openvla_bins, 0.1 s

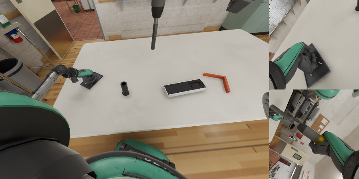R 14 -265 174, -57 -59 58, -81 53 -25, 0, tips 37 65 103, 20 35 71, 6 34 70, -9 31 65, -22 30 62. L -308 -59 673, 9 54 83, -64 67 -37, 0, tips 17 -39 106, 19 -51 108, 7 -44 70, -10 -41 63, -21 -39 57. Base. Head 20 46. Camera 498, -5 -58 -81

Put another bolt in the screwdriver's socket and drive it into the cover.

128 128 128 128 128 128 0 128 128 128 128 128 128 128 128 128 128 128 128 127 127 129 128 128 128 128 128 128 0 128 128 128 128 128 128 128 128 128 128 128 128 128 128 128 128 128 128 128 128
